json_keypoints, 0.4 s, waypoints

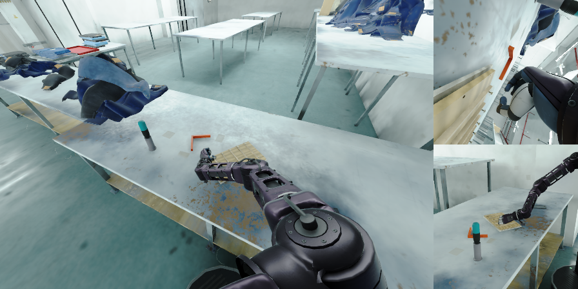R 601 -345 57, 20 -90 -39, 97 24 -5, 6, tips 15 26 90, 15 52 92, 5 36 62, -8 33 55, -18 33 50. Base. Head -34 44. Camera 119 -48 693, 59 -40 -70, -56 -83 0
{"arm": {"points": [577.0, -237.4, 104.0, 588.8, -348.2, 57.4, 613.8, -341.9, 56.2], "thumb": [14.7, 25.8, 90.1], "index": [14.9, 52.4, 91.7], "middle": [5.3, 36.2, 62.2], "ring": [-8.1, 33.5, 55.1], "little": [-17.9, 33.0, 49.9]}, "base": [0.0, 0.0, 0.000], "head": [-0.594, 0.776]}

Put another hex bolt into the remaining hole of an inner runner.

{"arm": {"points": [576.4, -236.6, 113.5, 588.2, -347.3, 67.0, 613.1, -341.2, 65.7], "thumb": [14.7, 25.7, 90.1], "index": [14.9, 52.5, 91.6], "middle": [5.3, 36.2, 62.3], "ring": [-8.1, 33.5, 54.9], "little": [-17.9, 33.0, 50.0]}, "base": [0.1, 0.2, 0.000]}
